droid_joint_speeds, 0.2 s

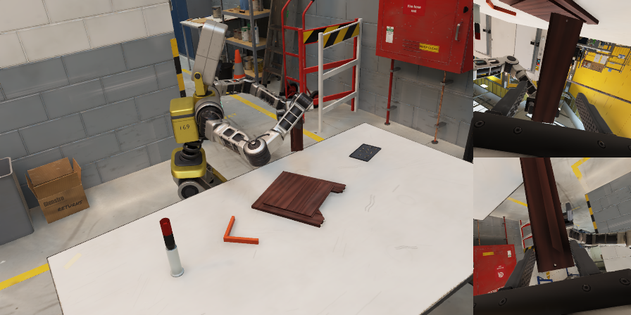R joints 78 62 -59 104 -49 67 134, 435 -138 290, 7 86 -50, -100 8 0, 57. L joints 75 38 -94 99 6 29 68, 435 -59 194, 0 -100 0, 100 0 0, 80. Torso joints 322. Base. Camera 51 -1734 982, 5 87 -49, 99 -12 -11

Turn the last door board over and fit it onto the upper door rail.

[-0.05, 0.23, 0.05, 0.14, 0.03, -0.06, 0.02, 0.57, 0.07, -0.19, -0.06, -0.13, -0.02, 0.06, 0.09, 0.27, 0.000, -0.022, 0.004, -0.55]
